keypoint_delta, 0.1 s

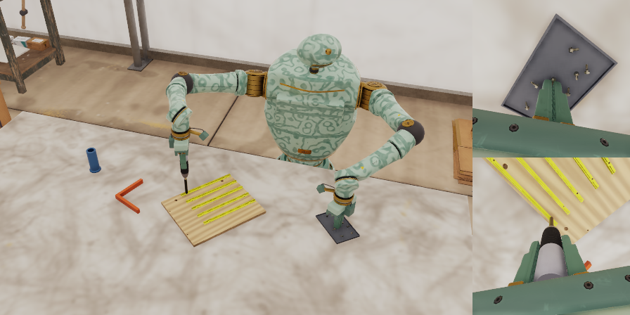R -193 1069 1344, 1 100 0, 3 0 -100, 31. L 369 1225 1179, 0 100 -1, 73 1 69, 2. Base. Camera 1240, 0 61 79, 100 0 0

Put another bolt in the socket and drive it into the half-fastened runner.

R500502499500499491499499511 L500491500496499496503499502 B500500500
